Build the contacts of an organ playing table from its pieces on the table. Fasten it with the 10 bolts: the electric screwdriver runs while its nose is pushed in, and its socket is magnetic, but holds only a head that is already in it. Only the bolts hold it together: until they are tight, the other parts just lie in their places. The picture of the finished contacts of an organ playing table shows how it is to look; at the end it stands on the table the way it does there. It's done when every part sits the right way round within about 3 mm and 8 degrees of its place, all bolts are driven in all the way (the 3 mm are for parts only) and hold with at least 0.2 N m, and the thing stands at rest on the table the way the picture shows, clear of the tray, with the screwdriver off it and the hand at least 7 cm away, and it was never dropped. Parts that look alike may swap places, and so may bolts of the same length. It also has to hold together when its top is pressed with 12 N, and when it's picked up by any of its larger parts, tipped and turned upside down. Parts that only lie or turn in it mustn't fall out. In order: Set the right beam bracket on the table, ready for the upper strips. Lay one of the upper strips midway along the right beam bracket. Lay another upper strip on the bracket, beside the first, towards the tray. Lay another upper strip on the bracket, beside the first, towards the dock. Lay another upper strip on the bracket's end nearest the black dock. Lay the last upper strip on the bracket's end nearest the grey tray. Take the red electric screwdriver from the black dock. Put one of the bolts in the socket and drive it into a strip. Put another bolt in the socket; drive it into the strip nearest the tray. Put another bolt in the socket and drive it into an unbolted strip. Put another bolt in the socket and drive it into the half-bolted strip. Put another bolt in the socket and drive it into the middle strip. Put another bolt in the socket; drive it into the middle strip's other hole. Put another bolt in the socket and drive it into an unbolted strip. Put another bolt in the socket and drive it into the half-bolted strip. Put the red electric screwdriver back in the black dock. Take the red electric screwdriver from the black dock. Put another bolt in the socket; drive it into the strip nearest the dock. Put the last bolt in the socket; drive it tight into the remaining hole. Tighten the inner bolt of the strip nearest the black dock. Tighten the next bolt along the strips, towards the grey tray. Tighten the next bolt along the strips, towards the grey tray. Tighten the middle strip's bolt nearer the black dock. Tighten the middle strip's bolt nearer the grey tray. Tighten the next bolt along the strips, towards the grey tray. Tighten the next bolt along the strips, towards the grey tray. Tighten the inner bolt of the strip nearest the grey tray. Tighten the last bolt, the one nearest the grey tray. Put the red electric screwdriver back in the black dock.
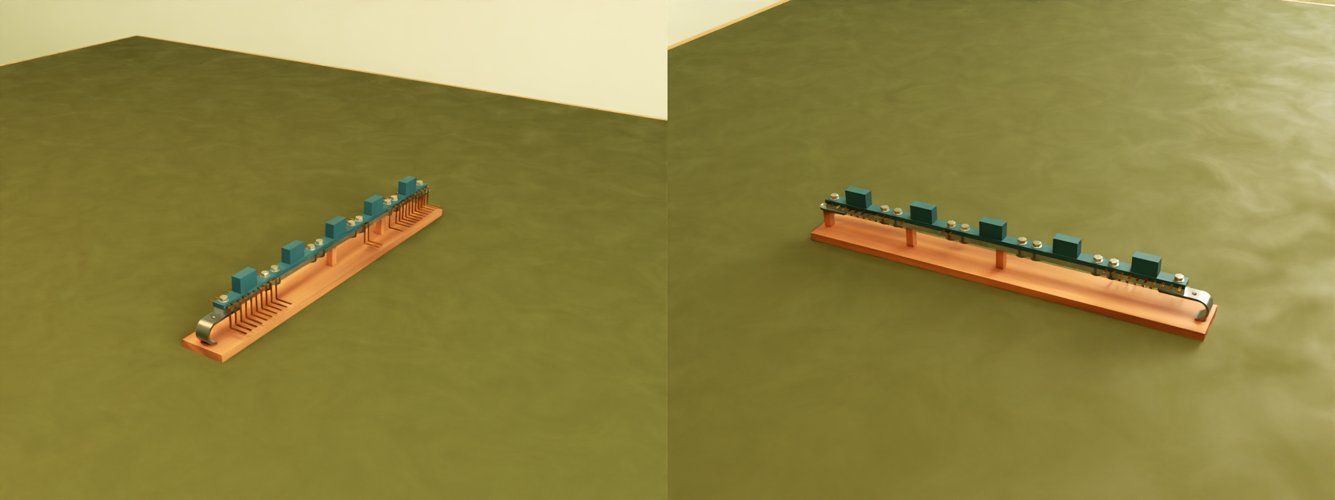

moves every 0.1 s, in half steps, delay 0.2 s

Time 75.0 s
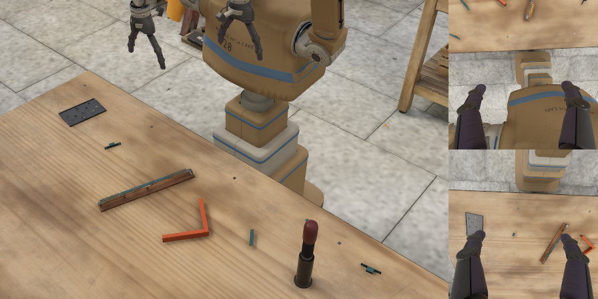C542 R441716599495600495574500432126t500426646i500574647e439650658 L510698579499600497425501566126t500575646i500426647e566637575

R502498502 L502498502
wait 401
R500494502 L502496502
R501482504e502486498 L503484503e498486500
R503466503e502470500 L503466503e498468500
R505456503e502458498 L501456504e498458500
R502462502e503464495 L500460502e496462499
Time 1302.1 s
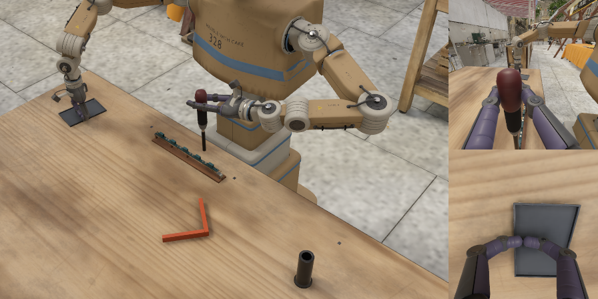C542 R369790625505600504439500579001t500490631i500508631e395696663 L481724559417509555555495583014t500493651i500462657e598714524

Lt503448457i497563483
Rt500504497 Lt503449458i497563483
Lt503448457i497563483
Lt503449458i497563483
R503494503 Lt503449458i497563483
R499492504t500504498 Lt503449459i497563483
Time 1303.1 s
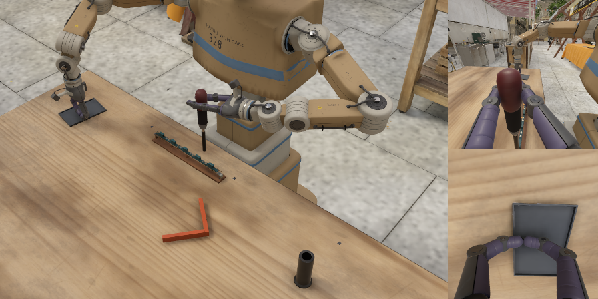C542 R368789626505600504439500579001t500491630i500508631e395695664 L481724559417509555555495583015t500494651i500462657e598714524

R483498518 Lt503448457i497563483
R487500515t500503498i500495497 Lt503449458i497563483
R494504509t500501499i500499499 Lt503449458i497563483
R499506506t500499500i500501500 Lt503449459i497563483
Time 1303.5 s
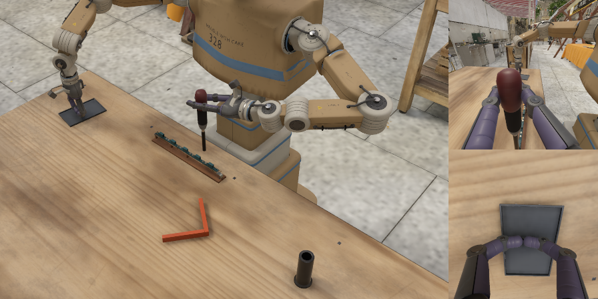C542 R364789629505600504439500579001t500491631i500508631e395695665 L480724559417509555555495583014t500493650i500462657e598714524

R500504502t500496500i500504500 Lt503448457i497563483
R502502502t500494500i500507500 Lt503449459i497563483
Lt503448457i497563483
R503496503 Lt503449458i497563483
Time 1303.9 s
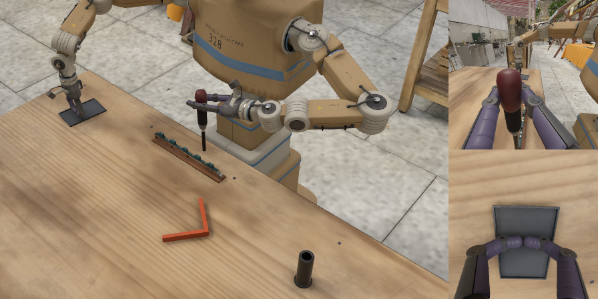C542 R363790630505600504439500579003t500489630i500509631e395696665 L480724559417509555555495583015t500494651i500462657e598714524

R503492503 Lt503448457i497563483
R505488505 Lt503449458i497563483
R508488507 Lt503449458i497563483
R507488505 Lt503449459i497563483
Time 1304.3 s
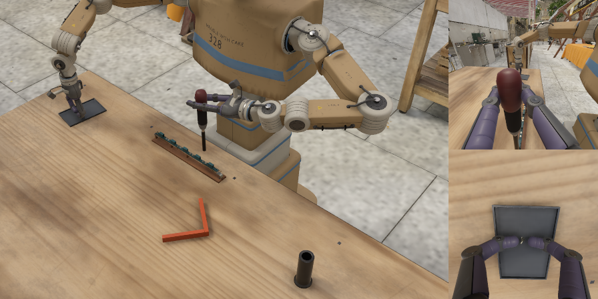C542 R363790630505600504439500579014t500485630i500515631e395696666 L480724559417509555555495583014t500493650i500462657e598714524

R505492503i500500499 Lt503448457i497563483
Lt503449459i497563483
Lt503448457i497563483
Lt503449458i497563483
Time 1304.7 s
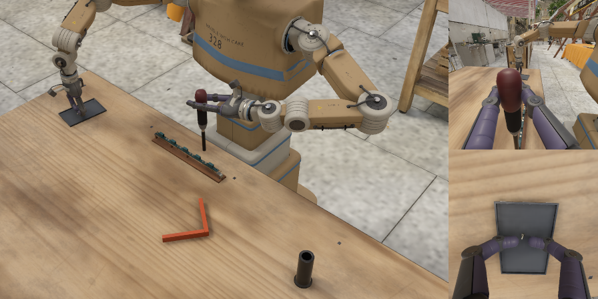C542 R364788631505600504439500579014t500485630i500515631e394695667 L481724559417509555555495583015t500494651i500462657e598714524

Lt503448457i497563483
Lt503449458i497563483
Lt503449458i497563483
Lt503449459i497563483
Lt503448457i497563483
Lt503449459i497563483
Lt503448457i497563483
Lt503449458i497563483
Lt503448457i497563483
Lt503449458i497563483
Lt503449458i497563483
Lt503449459i497563483
Lt503448457i497563483
Lt503449459i497563483
R502498502 Lt503448457i497563483
R504500501 Lt503449458i497563483
R506502501 Lt503448457i497563483
R506504501 Lt503449458i497563483
R504504501 Lt503449458i497563483
R502506502 Lt503449459i497563483
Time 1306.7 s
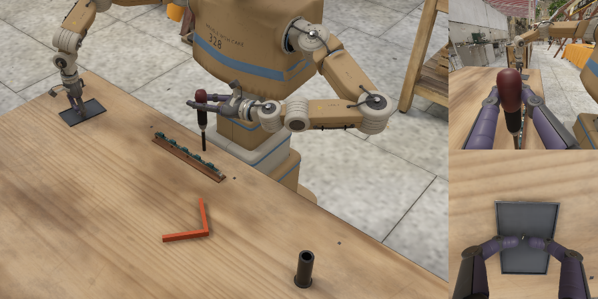C542 R365789631505600504439500579014t500484630i500515630e394695667 L480724559417509555555495583014t500493650i500462657e598714524

R501506504 Lt503448457i497563483
R503506503 Lt503449459i497563483
R502504502 Lt503448457i497563483
R502496502 Lt503449458i497563483
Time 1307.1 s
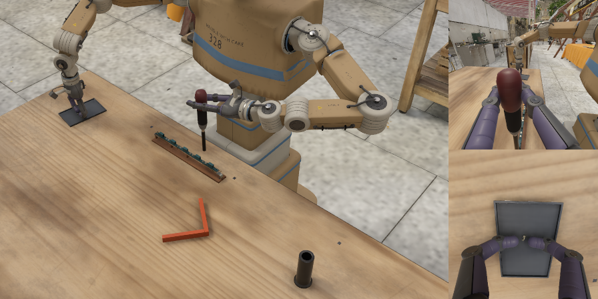C542 R365791631505600504439500579014t500484630i500515630e394696667 L480724559417509555555495583015t500494651i500462657e598714524

Lt503448457i497563483
Lt503449458i497563483
Lt503449458i497563483
Lt503449459i497563483
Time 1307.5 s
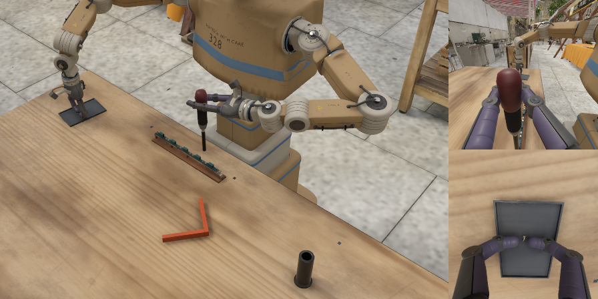C542 R365791631505600504439500579014t500485630i500515630e394696667 L480724559417509555555495583014t500493651i500462657e598714524

Lt503448457i497563483
Rt500505500i500495501 Lt503449459i497563483
Lt503448457i497563483
Ri500495500 Lt503449458i497563483
Rt500504500i500494500 Lt503448457i497563483
Ri500495500 Lt503449458i497563483
Rt500504500i500495500 Lt503449458i497563483
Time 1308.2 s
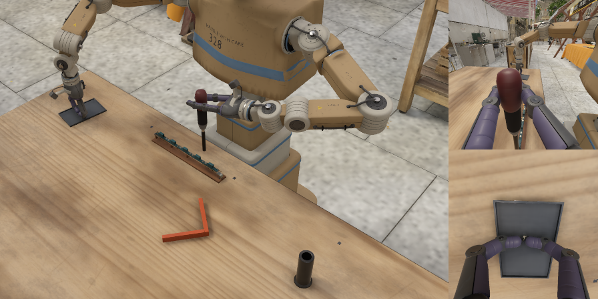C542 R365791631505600504439500579005t500489630i500511631e394696667 L480724559417509555555495583014t500493651i500462657e598714524

R500492502t500504500 Lt503449459i497563483
Rt500501499i500496498 Lt503448457i497563483
R502502502t500502497i500494496 Lt503449459i497563483
Lt503448457i497563483
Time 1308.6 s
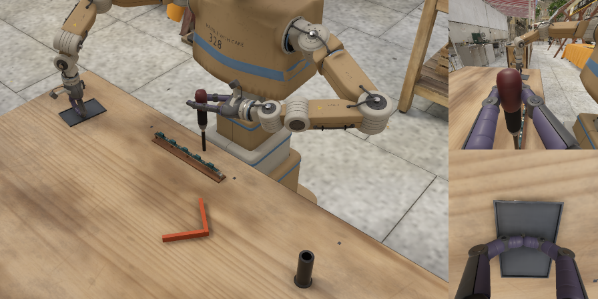C542 R365790631505600504439500579000t500493631i500506632e394696667 L480724559417509555555495583014t500493651i500462657e598714524

R502500502t500504498i500494497 Lt503449458i497563483
Lt503448457i497563483
Lt503449458i497563483
Lt503449458i497563483
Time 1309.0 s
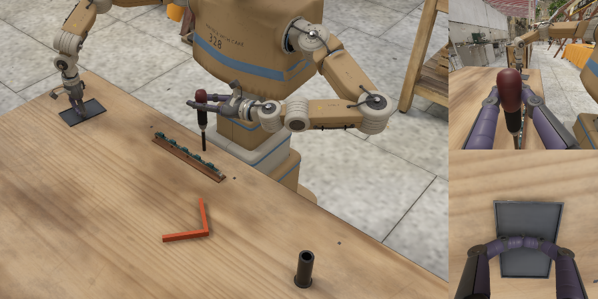C542 R365791631505600504439500579000t500492630i500506631e394696667 L481724559417509555555495583014t500493651i500462657e598714524

Lt503449459i497563483
Lt503448457i497563483
Lt503449459i497563483
Lt503448457i497563483
Lt503449458i497563483
Lt503448457i497563483
Lt503449458i497563483
Lt503449458i497563483
Lt503449459i497563483
Lt503448457i497563483
Lt503449459i497563483
Lt503448457i497563483
Lt503449458i497563483
Lt503448457i497563483
Lt503449458i497563483
Lt503449458i497563483
Lt503449459i497563483
Lt503448457i497563483
Lt503449459i497563483
Lt503448457i497562483
Lt503449458i497562483
